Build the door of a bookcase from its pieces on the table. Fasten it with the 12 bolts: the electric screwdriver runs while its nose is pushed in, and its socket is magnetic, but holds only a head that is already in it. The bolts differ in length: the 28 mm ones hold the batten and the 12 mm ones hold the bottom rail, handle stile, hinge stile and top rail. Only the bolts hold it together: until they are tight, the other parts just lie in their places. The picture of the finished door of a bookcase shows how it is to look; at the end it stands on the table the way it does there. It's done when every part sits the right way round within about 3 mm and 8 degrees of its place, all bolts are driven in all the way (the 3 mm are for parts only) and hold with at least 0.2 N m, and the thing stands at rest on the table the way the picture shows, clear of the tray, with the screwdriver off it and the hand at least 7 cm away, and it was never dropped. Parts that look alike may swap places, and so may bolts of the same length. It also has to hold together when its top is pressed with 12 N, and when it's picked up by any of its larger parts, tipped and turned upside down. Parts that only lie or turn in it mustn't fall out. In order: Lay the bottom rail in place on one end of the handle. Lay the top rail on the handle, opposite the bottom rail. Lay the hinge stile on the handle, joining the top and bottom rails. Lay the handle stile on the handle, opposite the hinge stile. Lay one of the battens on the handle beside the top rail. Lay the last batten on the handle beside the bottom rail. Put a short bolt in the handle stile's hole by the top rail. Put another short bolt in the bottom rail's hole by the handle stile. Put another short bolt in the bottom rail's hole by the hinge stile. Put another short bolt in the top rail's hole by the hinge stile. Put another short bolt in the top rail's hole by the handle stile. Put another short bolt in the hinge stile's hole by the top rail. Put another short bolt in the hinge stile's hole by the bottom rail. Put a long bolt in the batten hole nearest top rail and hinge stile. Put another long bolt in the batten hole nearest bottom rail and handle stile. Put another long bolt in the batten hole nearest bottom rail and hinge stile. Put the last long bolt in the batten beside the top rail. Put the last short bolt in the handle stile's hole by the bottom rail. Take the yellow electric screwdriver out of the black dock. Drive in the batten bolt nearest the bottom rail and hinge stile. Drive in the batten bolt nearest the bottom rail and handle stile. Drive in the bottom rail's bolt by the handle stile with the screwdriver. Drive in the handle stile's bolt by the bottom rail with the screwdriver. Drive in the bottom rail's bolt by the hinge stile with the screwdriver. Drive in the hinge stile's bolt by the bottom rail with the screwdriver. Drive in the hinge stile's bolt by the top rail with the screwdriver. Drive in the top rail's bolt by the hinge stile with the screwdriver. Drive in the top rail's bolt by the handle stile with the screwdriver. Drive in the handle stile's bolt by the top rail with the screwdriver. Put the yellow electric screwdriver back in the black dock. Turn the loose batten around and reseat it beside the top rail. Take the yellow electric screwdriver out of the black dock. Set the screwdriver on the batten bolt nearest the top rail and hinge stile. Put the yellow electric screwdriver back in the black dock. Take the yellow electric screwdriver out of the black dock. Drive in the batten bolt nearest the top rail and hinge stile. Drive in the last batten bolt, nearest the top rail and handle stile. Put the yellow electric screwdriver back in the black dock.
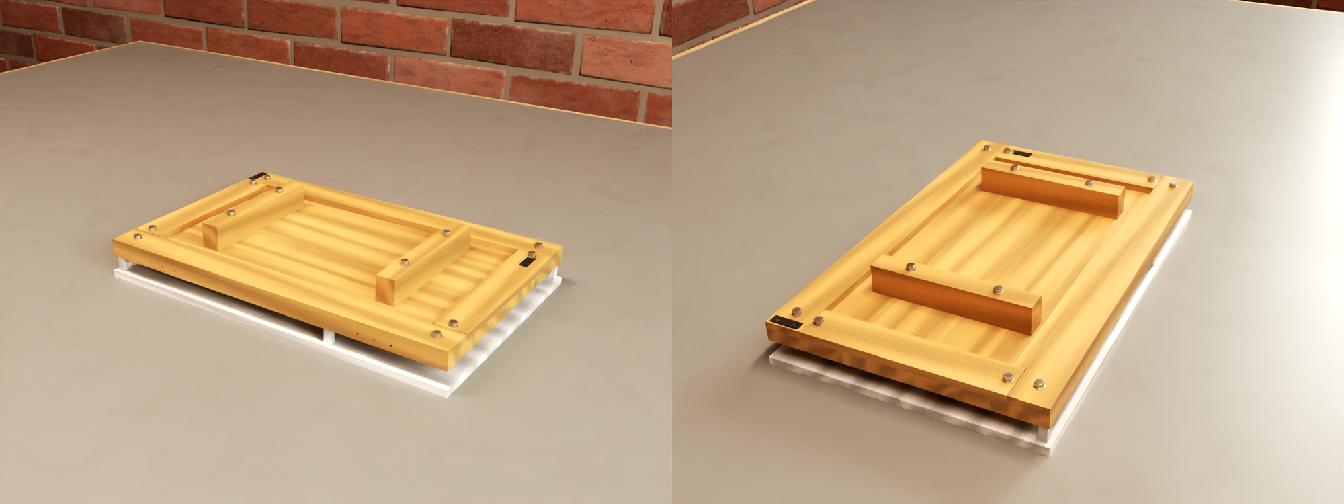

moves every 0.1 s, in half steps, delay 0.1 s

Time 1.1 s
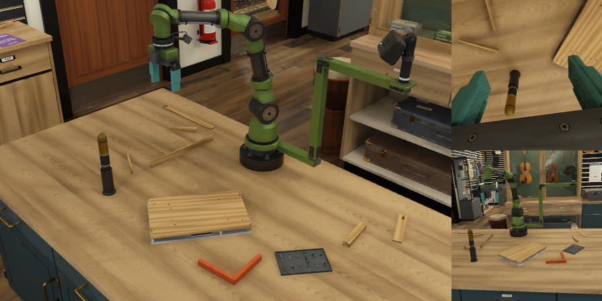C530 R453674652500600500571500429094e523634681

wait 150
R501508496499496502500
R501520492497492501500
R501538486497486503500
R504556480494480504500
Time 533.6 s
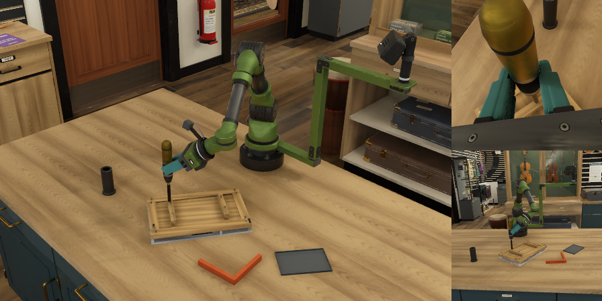C530 R456719598420556522526499596031e522645648

hold
hold
hold
hold
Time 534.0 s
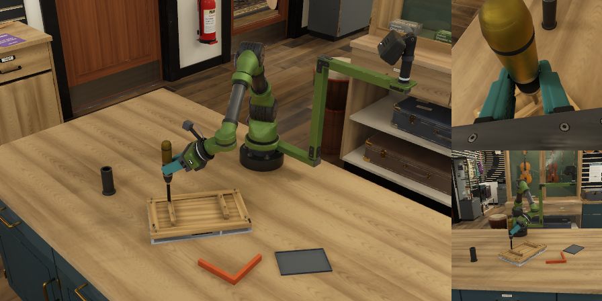C530 R456719598420556522526499596031e522645648

hold
hold
hold
hold
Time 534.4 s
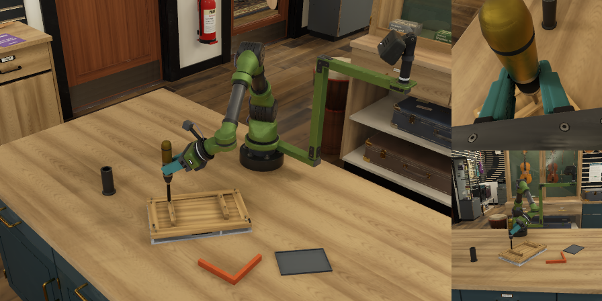C530 R456719598420556522526499596031e522645648

hold
hold
hold
hold
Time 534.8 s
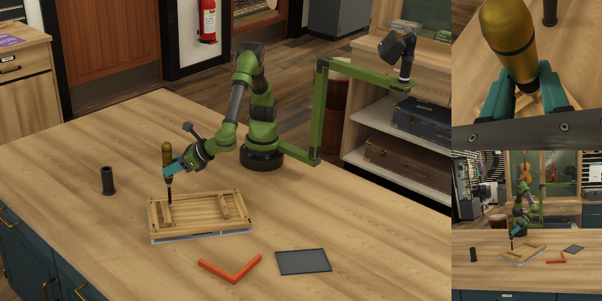C530 R457720598421557522526500597031e522645648

hold
hold
hold
hold
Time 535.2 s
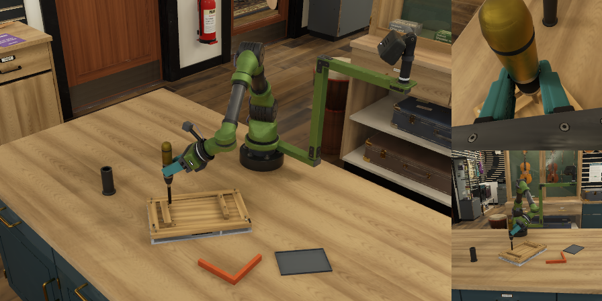C530 R457720598421557521526500597031e522645648

hold
R500496500
R500494500500496500500
R502492501500494500500
R503494499500494500500
R501494498499496502500
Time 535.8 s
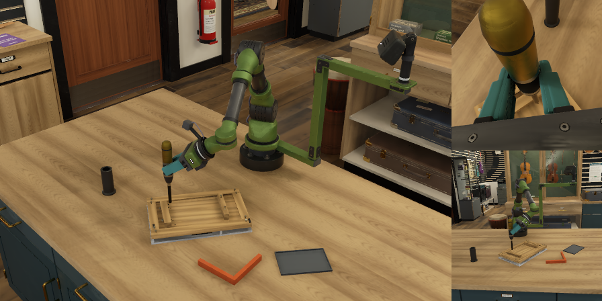C530 R457719598421558519523500597031e522644649

R500494500499496502500
R500494500500496500500
R500494500
R500494500
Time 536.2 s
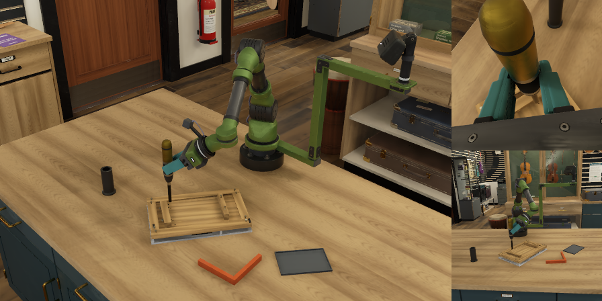C530 R457718598420557517520500598031e522643650

R500492500502504501500
R500492500
R500492500500500500500
R499490502
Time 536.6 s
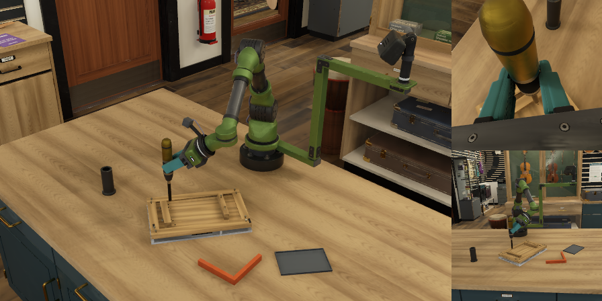C530 R457717598420557518522499598031e522643650

R497490501
R493494506
R489496511
R489498511
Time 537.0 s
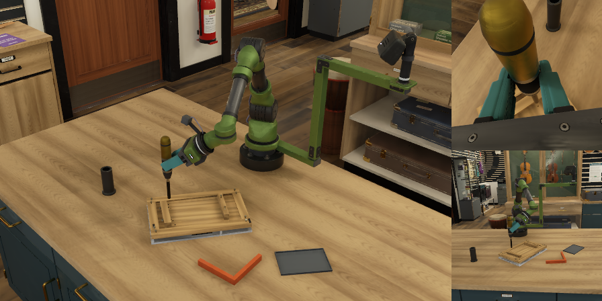C530 R456716599420558518522500598031e523643651

R493500508
hold
hold
hold
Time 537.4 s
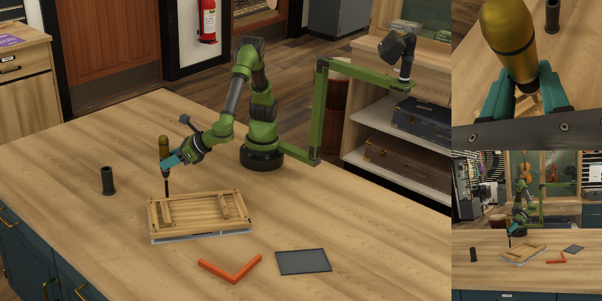C530 R454716600420558518522500598031e522642652

hold
hold
R500498500
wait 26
R503500497
R509500495
R514502493
R514504491
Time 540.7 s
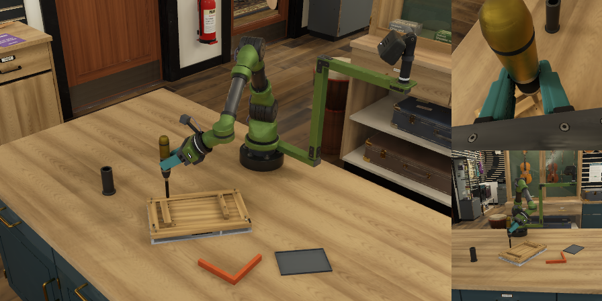C530 R455716600420558518522500598031e522642652

R512504492
R509504495
R505502498
hold
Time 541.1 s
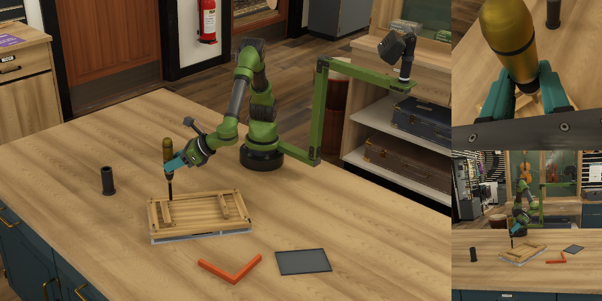C530 R457717598420558518522500598031e523643651

hold
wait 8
R500502500
R500504500
R500506500
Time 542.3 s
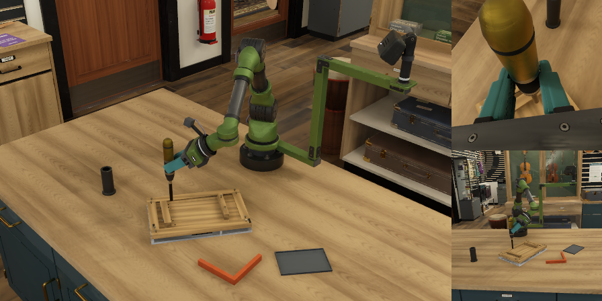C530 R458718598420558518522500598031e523643651

R500506500
R500506500
R500506500
R500504500
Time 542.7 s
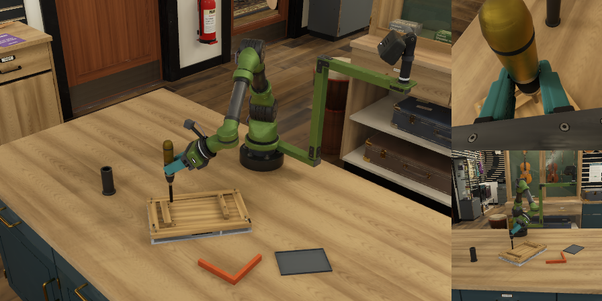C530 R458719598420558518522500598031e523643650

R500504500
hold
hold
hold
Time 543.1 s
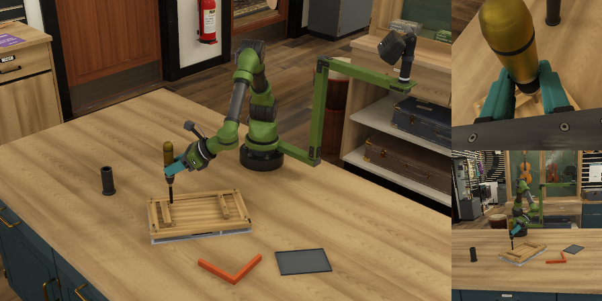C530 R458720598420558518522500598031e522644650

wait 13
R500500500
hold
R499500502
R499500502
R500500500
R500500500
R500500500
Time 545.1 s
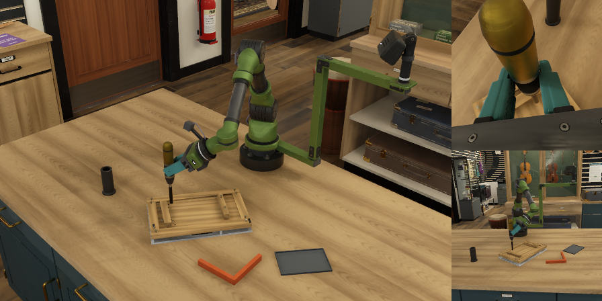C530 R457721598420558518522500598031e522644649

R500500500
hold
R500500500
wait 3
R501500498
hold
R500500500
hold
hold
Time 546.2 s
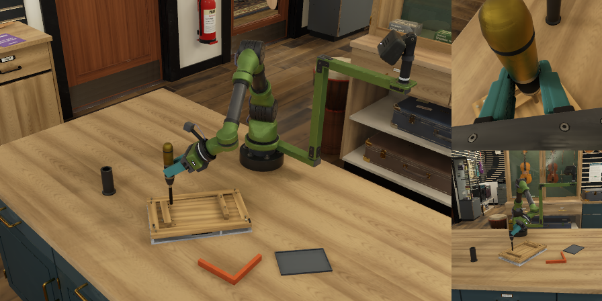C530 R457721598420558518522500598031e522644649

hold
hold
hold
R500500500
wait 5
R502500501
hold
R501500498
hold
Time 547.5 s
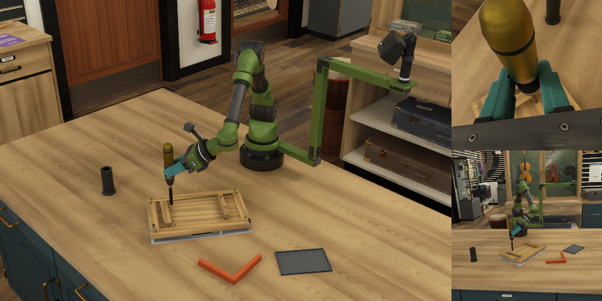C530 R458722598420558518522500598031e522644649

R500500500
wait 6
R500500500
hold
hold
hold
hold
hold
R500500500
hold
hold
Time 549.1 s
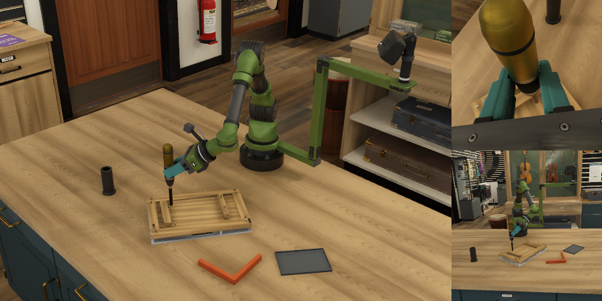C530 R457722598420558518522500598031e522644649

R502500501
hold
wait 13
R500496500
R498494499
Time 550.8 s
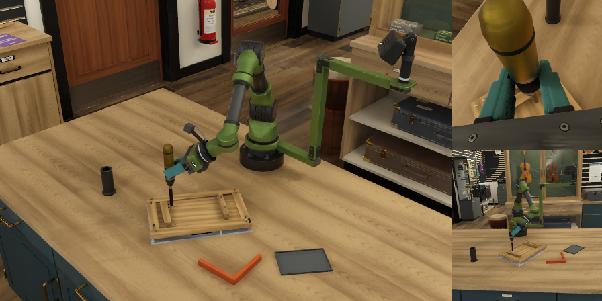C530 R458722598420558518522500598031e522644649

hold
R500498500
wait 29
R500496500
R500492500
R500494500
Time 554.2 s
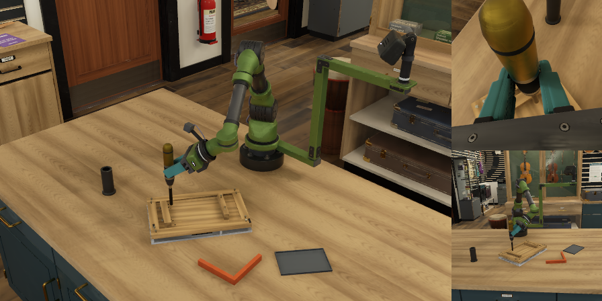C530 R457722598420558518521500598031e522644649

R500500500
R500504500
R500504500
R500504500
